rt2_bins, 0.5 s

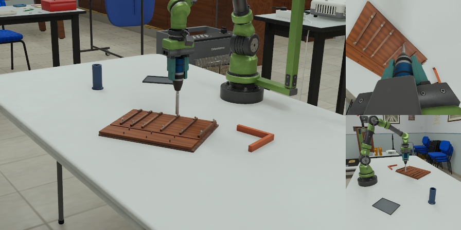R 380 90 164, 0 0 -100, -100 6 0, 38. Camera 1341 1396 598, -55 -76 -33, -81 58 2

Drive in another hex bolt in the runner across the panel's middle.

0 128 128 123 128 128 128 255
